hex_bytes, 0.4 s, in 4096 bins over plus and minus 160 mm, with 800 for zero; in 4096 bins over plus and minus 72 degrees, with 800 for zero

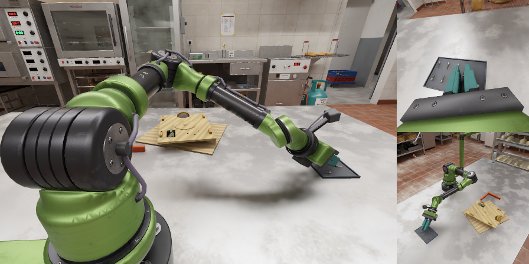R 357 286 425, 81 51 27, 32 0 -95, 13. Camera 314, -1 43 90, 100 1 0

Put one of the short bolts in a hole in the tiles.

7A2808833800800800DD0
